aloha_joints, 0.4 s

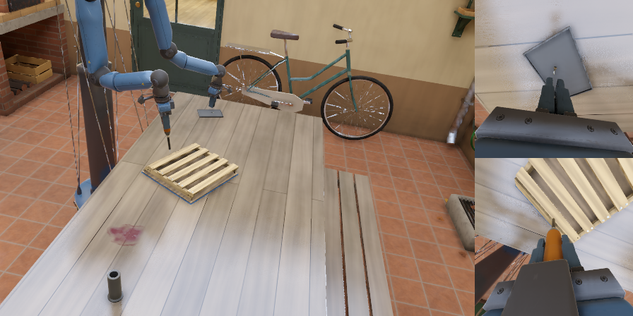R joints 1 -1 111 10 -107 -43, 432 -182 236, 5 17 -98, 71 -70 -9, 30. L joints 42 8 67 -5 -81 138, 333 472 55, -13 -1 -99, -1 -100 1, 7. Torso joints 845. Base. Camera 1273 -1474 1065, -30 79 -54, 90 42 12
[0.738, 0.132, 1.177, -0.086, -1.414, 2.410, 0.08, 0.010, -0.020, 1.931, 0.178, -1.863, -0.742, 0.32, 0.845, 0.000, 0.000, 0.000]

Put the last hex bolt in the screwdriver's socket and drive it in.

[0.742, 0.143, 1.128, -0.098, -1.375, 2.424, 0.09, 0.147, 0.010, 1.910, 0.024, -1.916, -1.178, 0.01, 0.845, 0.000, 0.000, 0.000]
